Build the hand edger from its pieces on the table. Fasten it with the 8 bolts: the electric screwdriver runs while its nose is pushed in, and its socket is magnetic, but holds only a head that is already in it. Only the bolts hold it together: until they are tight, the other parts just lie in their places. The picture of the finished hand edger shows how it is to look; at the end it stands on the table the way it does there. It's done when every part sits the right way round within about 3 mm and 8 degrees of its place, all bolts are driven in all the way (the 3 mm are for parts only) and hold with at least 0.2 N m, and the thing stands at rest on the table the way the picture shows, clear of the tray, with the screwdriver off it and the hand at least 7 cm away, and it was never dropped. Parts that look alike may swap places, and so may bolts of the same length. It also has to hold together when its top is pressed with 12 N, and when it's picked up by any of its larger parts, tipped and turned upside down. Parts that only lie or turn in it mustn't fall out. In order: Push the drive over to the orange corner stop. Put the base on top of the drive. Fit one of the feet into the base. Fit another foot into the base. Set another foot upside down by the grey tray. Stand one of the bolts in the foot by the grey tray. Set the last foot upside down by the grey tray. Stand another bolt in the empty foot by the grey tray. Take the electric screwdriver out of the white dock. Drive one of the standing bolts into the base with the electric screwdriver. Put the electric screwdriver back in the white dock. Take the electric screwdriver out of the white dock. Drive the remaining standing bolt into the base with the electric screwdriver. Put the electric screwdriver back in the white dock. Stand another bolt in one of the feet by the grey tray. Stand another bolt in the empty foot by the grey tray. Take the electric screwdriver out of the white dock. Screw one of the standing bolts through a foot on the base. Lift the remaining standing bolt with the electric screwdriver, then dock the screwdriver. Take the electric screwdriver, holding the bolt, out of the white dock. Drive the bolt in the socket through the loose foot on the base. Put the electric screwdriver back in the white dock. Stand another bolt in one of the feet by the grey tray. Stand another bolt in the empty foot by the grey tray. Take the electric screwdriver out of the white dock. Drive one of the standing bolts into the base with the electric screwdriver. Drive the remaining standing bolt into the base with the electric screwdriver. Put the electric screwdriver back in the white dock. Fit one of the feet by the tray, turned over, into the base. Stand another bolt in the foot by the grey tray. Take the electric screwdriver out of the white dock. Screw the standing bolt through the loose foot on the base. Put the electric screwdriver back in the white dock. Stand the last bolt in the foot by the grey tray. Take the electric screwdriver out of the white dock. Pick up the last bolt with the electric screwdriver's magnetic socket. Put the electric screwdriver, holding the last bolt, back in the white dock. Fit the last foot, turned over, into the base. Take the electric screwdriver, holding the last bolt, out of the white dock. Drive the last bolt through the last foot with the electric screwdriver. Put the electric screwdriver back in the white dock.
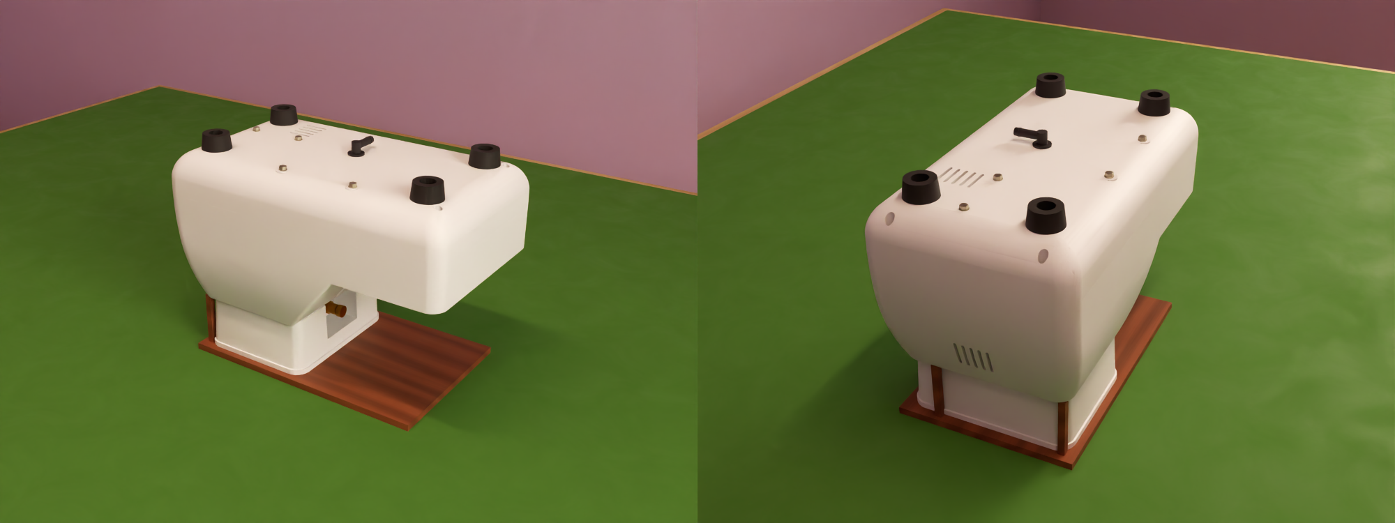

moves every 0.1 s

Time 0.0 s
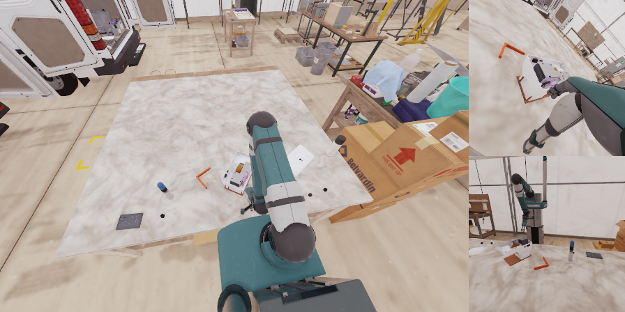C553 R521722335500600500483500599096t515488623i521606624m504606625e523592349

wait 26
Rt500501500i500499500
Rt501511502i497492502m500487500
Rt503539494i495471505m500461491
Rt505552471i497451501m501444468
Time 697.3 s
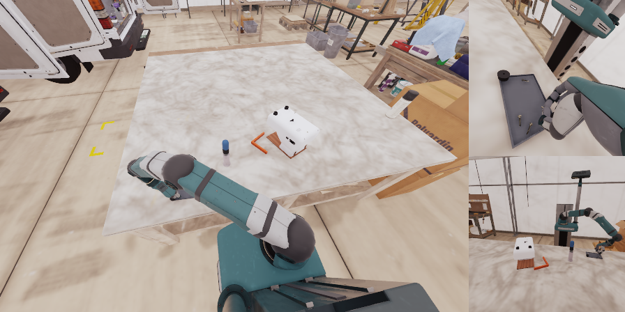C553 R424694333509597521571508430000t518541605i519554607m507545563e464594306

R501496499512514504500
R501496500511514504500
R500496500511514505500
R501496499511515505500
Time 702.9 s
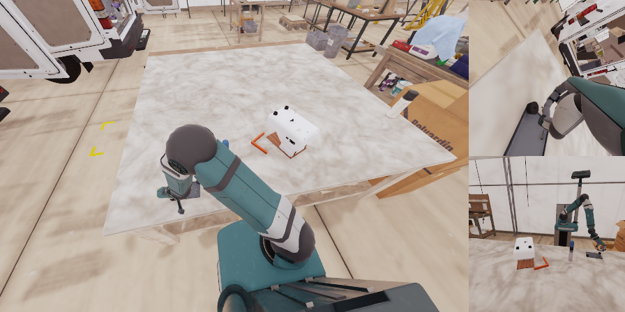C553 R420691330499593537400498502000t518541606i519554607m507545563e480560298

R500502498513487501500
R499502498513487501500
R499502498513488501500
R500502498514488501500
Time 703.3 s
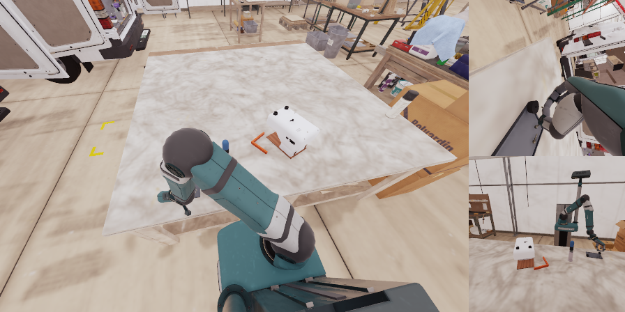C553 R419692330489583554401498483000t518541606i519554607m507545563e478562297

R500502499514488500500
R500502499514489500500
R500502498515489501500
R500502498515490503500
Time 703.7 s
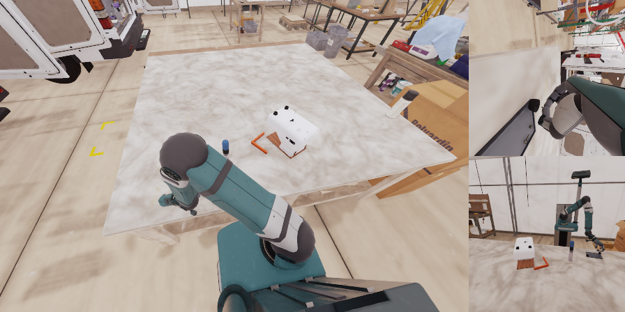C553 R418692330478570568406503467000t519541606i519554607m507545563e475565297

R501502498515491504500
R502502498516491504500
R501502498516492504500
R501502498516493505500
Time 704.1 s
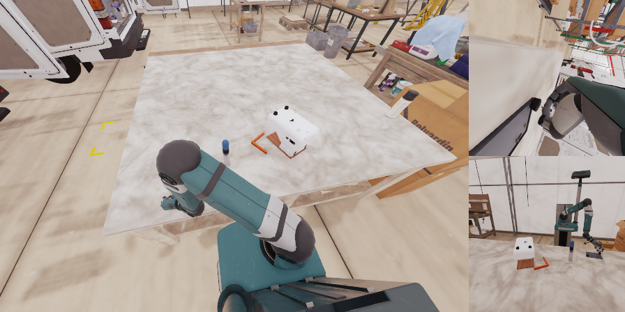C553 R418692329465551579410507456000t519541606i519554607m507545563e471571298

R501503498515494505500
R501502498512495503500
R500501499508497502500
R500501499504499502500
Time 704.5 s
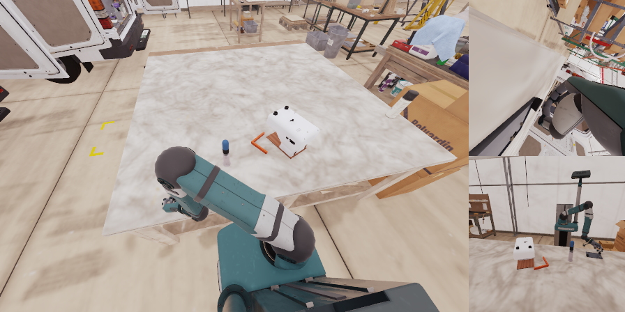C553 R418692329458537583413510452000t519541606i519554607m507545563e467578299

hold
hold
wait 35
R500500501
hold
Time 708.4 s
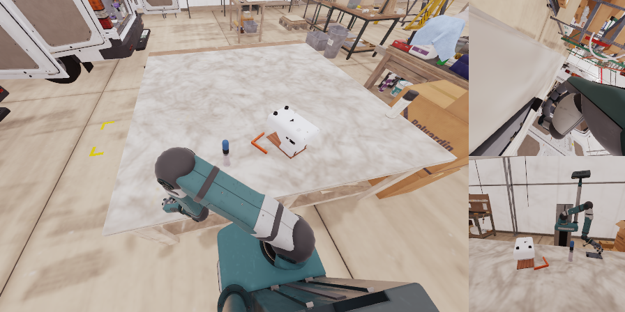C553 R418692329458536583413509452000t519541606i519554607m507545563e467579299

hold
hold
hold
hold
hold
hold
hold
hold
hold
hold
hold
hold
hold
hold
hold
hold
hold
hold
R501501500
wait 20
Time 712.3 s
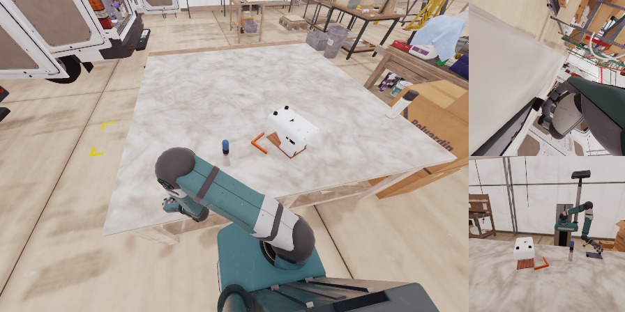C553 R418692329458536583413509452000t519541606i519554607m507545563e467579299

R500502500
R500503500
hold
hold
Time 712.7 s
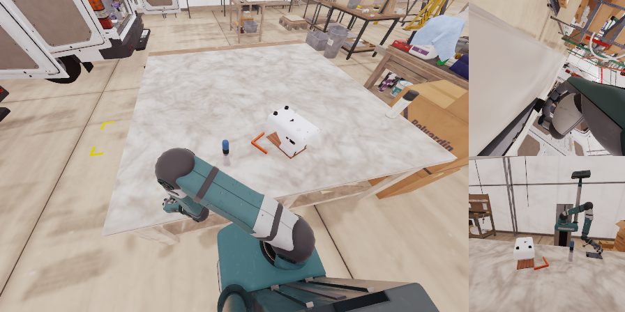C553 R418693329458536583413509452000t519541606i519554607m507545563e466580299

hold
hold
hold
hold
hold
hold
hold
hold
hold
hold
hold
hold
hold
hold
hold
R501499500
R501498500
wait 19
R499500499
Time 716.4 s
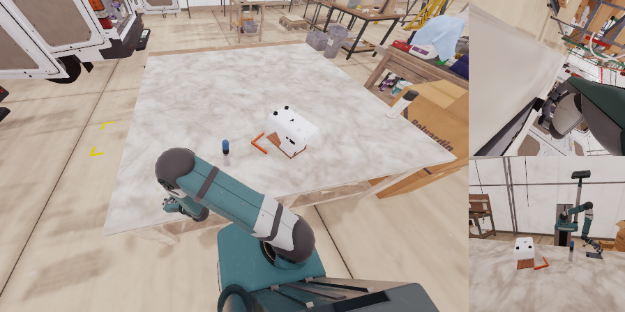C553 R418693329458536583413509452000t519541606i519554607m507545563e467579299

hold
hold
R500499500
hold
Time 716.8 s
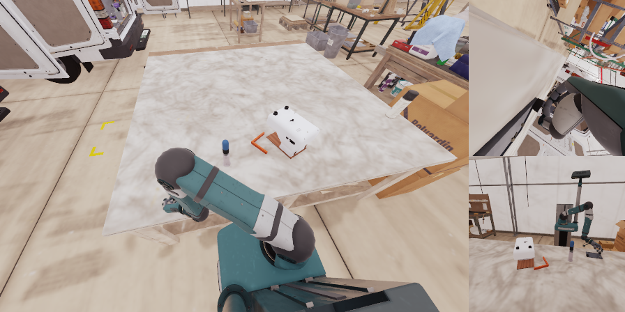C553 R418693329458536583413509452000t519541606i519554607m507545563e466579299

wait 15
R500501500
R500502500i500496498
R500503500
hold
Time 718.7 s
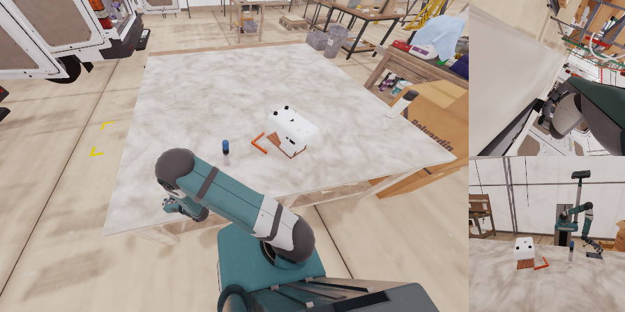C553 R418693329458536583413509452000t518541606i519553607m507545563e466580299

hold
Ri501497498
hold
hold
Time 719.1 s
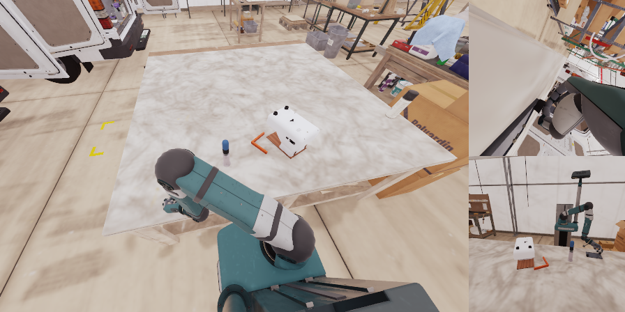C553 R418694329458536583413509452000t519541606i519553607m507545563e466580299

hold
R500499500
R500497500
R500497500
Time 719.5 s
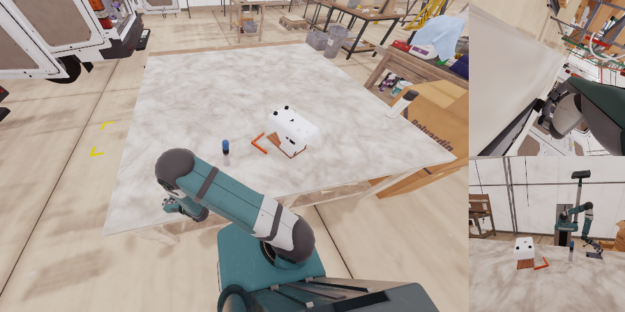C553 R418693329458536583413509452000t519541606i519553607m507545563e466579299

hold
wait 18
R501499499
hold
R501499500
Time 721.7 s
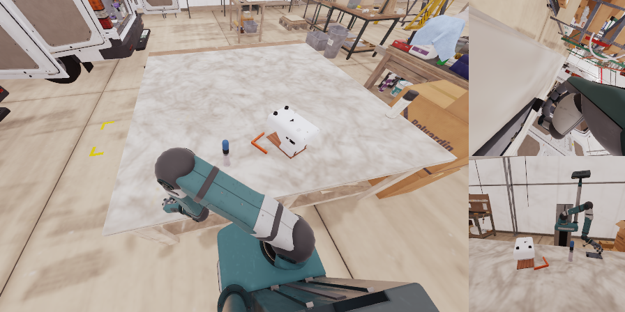C553 R418692329458536583413509452000t519541606i519553607m507545563e467579299

hold
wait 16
R500501500
R500503500
R500504500
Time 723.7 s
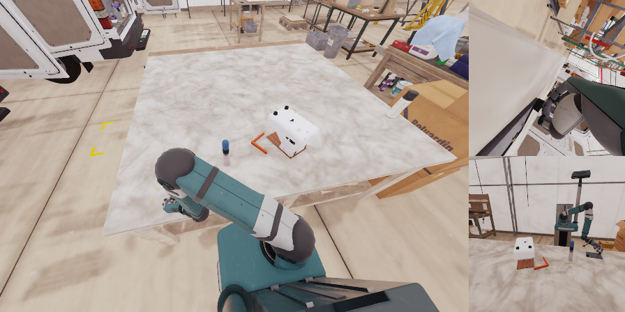C553 R418693329458536583413509452000t519541606i519553607m507545563e466579299

hold
hold
hold
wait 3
R500499500
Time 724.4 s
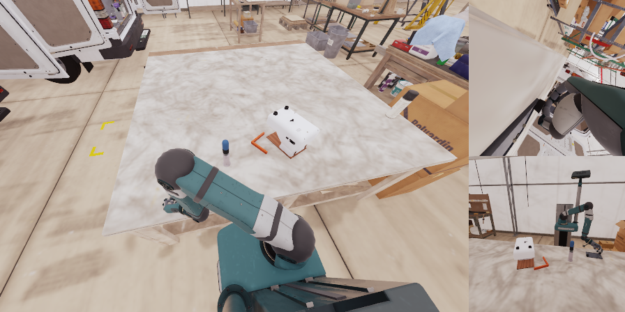C553 R418694329458536583413509452000t519541606i519553607m507545563e466580299

R500497500
R500497500
hold
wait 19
R499499499
